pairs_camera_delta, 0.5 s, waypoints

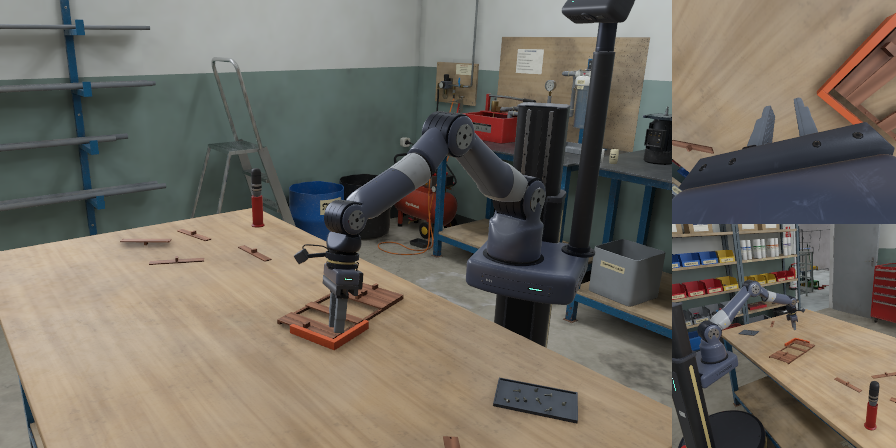R 1 209 1249, -8 99 10, -26 -11 96, 31. Base. Camera 660, 0 -95 -30

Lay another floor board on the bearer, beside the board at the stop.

position x=+62 y=+32 z=-103 rotation rx=-14.9 ry=+35.0 rz=+0.7
